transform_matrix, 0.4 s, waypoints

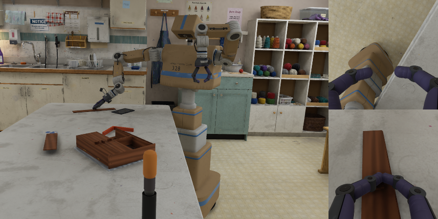R 388 -589 20, 57 -56 -60, -71 -71 0, 0, tips 0 -7 143, 0 3 142. L 414 245 282, -1 5 -100, 84 -53 -4, 32, tips 0 25 131, 0 -24 131. Base. Camera 2019 813 506, -87 -44 -23, -46 89 3
right matrix: 0.426 -0.706 0.566 0.388 -0.424 -0.708 -0.565 -0.589 0.800 0.001 -0.600 0.020; gripper: 0.000; thumb: 0.000 -0.007 0.143; index: 0.000 0.003 0.142
left matrix: 0.536 0.844 -0.013 0.414 0.844 -0.535 0.048 0.245 0.034 -0.037 -0.999 0.282; gripper: 0.032; thumb: 0.000 0.025 0.131; index: 0.000 -0.024 0.131
base: 0.000 0.000 0.000

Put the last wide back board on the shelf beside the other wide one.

right matrix: 0.427 -0.704 0.567 0.391 -0.421 -0.710 -0.564 -0.590 0.800 0.002 -0.600 0.024; thumb: 0.000 0.015 0.130; index: 0.000 -0.027 0.122
left matrix: 0.536 0.844 -0.011 0.414 0.843 -0.535 0.047 0.245 0.033 -0.035 -0.999 0.282; gripper: 0.033
